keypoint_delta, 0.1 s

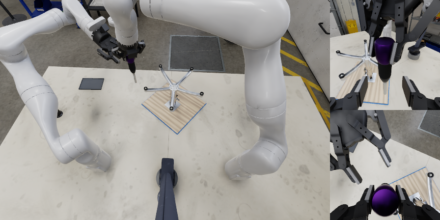R -155 462 546, -17 91 37, 93 1 38, 36. L -204 494 584, 73 37 -57, -61 0 -79, 58. Camera 1570, 0 86 51, 100 0 0

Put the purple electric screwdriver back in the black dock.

R500499500509500504492499496 L500500500
